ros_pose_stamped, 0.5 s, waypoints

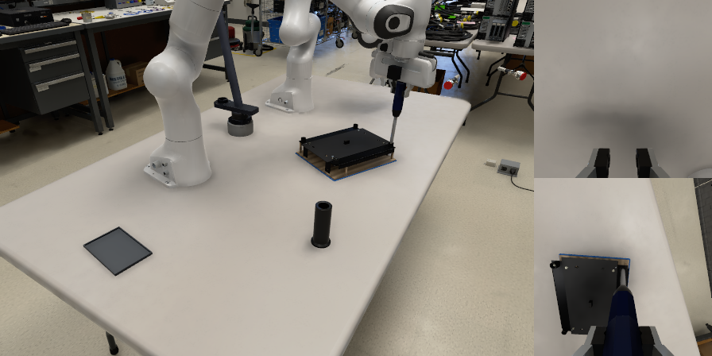R 562 76 998, 0 0 -100, 92 -40 0, 29. L 401 501 891, 0 1 -100, -34 -94 -1, 24. Camera 842 -1113 1375, -47 72 -51, 84 54 -1
right_pose: {position: {x: 0.5617, y: 0.0759, z: 0.9981}, orientation: {x: 0.837, y: 0.547, z: 0.000, w: 0.002}}
right_gripper: {position: 0.0289}
left_pose: {position: {x: 0.4008, y: 0.5008, z: 0.8914}, orientation: {x: -0.985, y: 0.173, z: -0.001, w: 0.003}}
left_gripper: {position: 0.0245}

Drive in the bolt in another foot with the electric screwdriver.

right_pose: {position: {x: 0.5617, y: 0.0759, z: 0.9921}, orientation: {x: 0.838, y: 0.546, z: 0.000, w: 0.000}}
right_gripper: {position: 0.0000}
left_pose: {position: {x: 0.4007, y: 0.5004, z: 0.8919}, orientation: {x: -0.985, y: 0.173, z: -0.001, w: 0.003}}
